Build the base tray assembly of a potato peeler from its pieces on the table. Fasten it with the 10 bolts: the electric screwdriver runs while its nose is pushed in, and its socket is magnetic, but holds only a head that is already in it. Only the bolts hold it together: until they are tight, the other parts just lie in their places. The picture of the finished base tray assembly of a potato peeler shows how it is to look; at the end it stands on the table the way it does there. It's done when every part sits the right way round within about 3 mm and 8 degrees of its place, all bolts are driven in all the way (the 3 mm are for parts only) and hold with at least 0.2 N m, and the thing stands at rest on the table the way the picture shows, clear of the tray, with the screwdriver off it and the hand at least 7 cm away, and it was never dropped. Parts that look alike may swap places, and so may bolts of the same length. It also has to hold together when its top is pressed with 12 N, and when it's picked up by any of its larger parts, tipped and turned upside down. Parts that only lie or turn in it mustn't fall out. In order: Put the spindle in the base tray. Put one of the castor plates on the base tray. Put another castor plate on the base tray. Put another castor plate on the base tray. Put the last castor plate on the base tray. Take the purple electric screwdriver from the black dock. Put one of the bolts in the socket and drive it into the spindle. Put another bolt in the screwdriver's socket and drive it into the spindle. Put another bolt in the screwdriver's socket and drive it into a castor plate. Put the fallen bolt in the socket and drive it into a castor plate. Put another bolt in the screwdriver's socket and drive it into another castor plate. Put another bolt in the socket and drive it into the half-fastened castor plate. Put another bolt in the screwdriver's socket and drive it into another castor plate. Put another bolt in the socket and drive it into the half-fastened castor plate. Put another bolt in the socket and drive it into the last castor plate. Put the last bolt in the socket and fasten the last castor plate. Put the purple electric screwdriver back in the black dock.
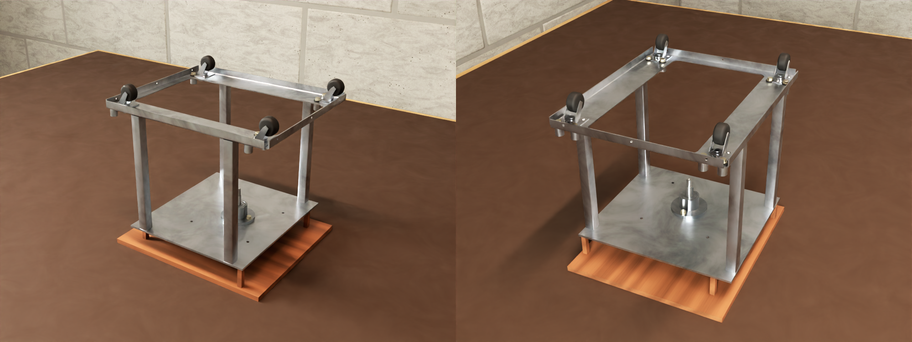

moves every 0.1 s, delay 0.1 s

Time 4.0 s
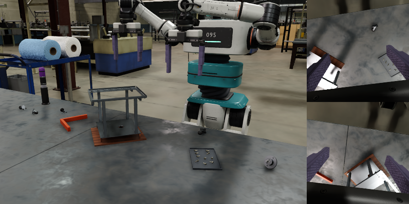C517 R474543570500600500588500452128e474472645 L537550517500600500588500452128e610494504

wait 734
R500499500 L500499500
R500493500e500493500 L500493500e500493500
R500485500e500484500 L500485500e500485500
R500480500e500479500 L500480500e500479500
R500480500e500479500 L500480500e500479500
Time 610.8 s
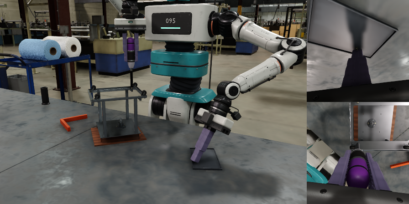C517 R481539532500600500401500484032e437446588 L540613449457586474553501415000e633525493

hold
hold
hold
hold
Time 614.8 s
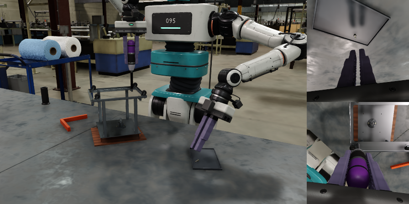C517 R481542532500600500401500484032e437446586 L540602449457586474553501415008e635520494

hold
hold
hold
R500505501
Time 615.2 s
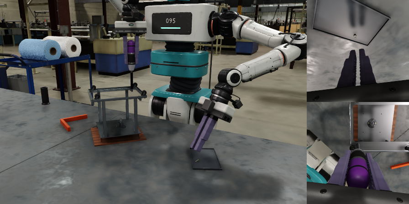C517 R481542532500600500401500484032e437446586 L540602449457586474553501415008e635520494

hold
hold
hold
hold
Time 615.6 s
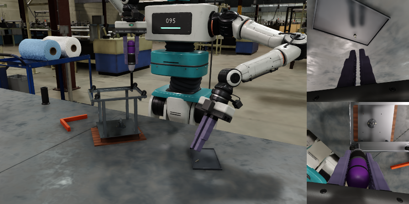C517 R481542533500600500401500484032e437446586 L540602449457586474553501415008e635520494

hold
R500505500
hold
hold
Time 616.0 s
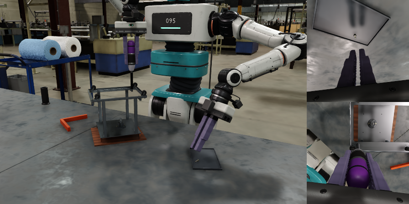C517 R481542533500600500401500484032e437446586 L540602449457586474553501415008e635520494

R500505500500501500500
hold
hold
hold
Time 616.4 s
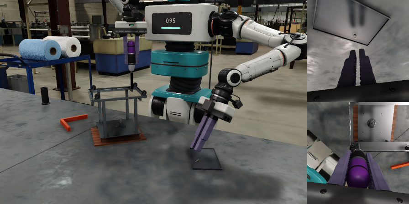C517 R481542532499600500401499484032e437446586 L540602449457586474553501415008e635520494

hold
hold
hold
hold
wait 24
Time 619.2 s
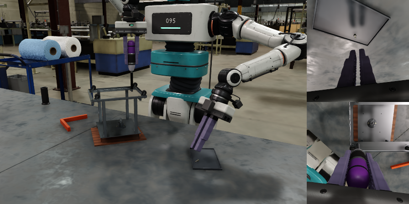C517 R481542532499600500401499484032e437446586 L540602449457586474553501415008e635520494

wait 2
R500503500 L500502500
R499499501 L499504500
R499494501e501497505 L499507500
R500491501 L500511500
